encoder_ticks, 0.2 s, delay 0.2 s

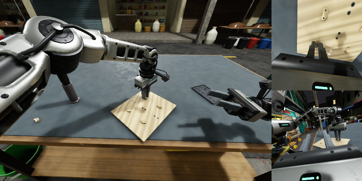R joints 56 75 -76 91 10 81 -112, 394 -248 142, -2 97 26, 100 2 0, 41. L joints 107 -6 -126 54 -52 72 97, 530 -25 25, 0 0 -100, -75 66 0, 13. Torso joints 239. Base. Camera 127 4 366, 79 4 -61, 5 -100 0
2689,2904,1181,3084,2167,2967,771,41,3270,1976,610,2660,1461,2871,3151,13,239,0,0,2048

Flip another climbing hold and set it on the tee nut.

2689,2903,1181,3083,2167,2968,771,41,3262,1974,609,2656,1457,2867,3146,0,239,0,0,2048
